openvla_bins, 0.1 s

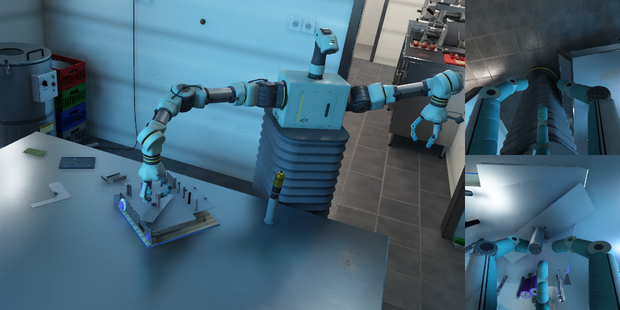R -289 155 1637, -6 89 45, -99 1 -14, 34, tips 0 -25 133, 22 12 133, -21 12 132. L 755 -57 1758, -12 88 46, -1 46 -89, 55, tips 0 36 146, 31 -18 147, -31 -18 147. Base. Camera 1025, 11 -88 -46

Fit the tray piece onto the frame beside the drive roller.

129 119 123 128 128 128 60 128 128 128 128 128 128 128 128 128 128 128 128 128 128 128 100 128 128 128 128 128 128 128 128 128 128 128 128
